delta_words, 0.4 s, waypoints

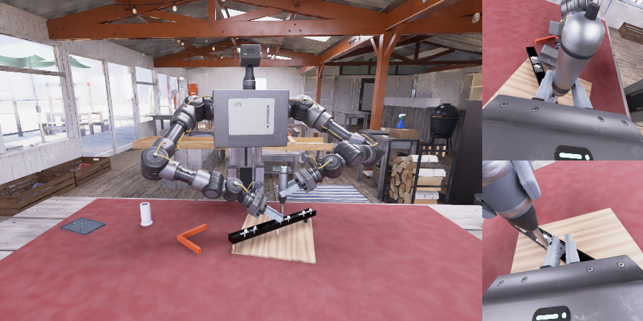R 145 453 925, 86 47 -20, -23 1 -97, 11. L 157 358 955, -88 47 -2, -2 0 100, 35. Base. Camera 527, 0 24 97, 100 0 0

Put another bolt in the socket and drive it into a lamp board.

R down 6 tipleft 1 L right 1 down 2 near 1 tipaway 0 close 35 B500500500
